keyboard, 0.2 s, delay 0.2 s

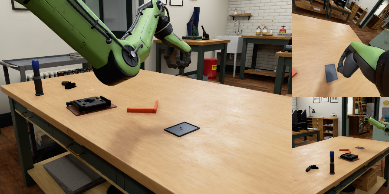R 109 161 863, -6 99 15, 100 5 4, 0, tips 18 41 106, 19 54 108, 7 44 70, -10 41 63. Base. Camera 389, 0 29 96, 100 1 0

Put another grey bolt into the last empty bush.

> a2 w2 B 0 0 0.3
